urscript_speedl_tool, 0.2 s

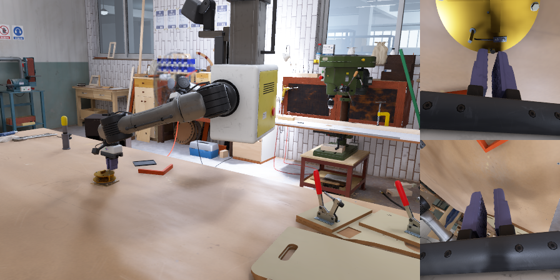R -178 292 1917, -17 80 -57, 62 54 57, 14. L -442 494 1617, 0 100 0, -80 0 61, 10. Base. Camera 557, 0 22 98, 100 -1 0

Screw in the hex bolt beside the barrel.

speedl(in_tool([0.000, 0.000, 0.000, 0.00, 0.00, 0.00]), a=5) # right
rq_move(218) # right
speedl(in_tool([0.008, 0.030, -0.003, 0.00, -0.01, -2.02]), a=5) # left
rq_move(227) # left
set_base([0.000, 0.000, 0.00])
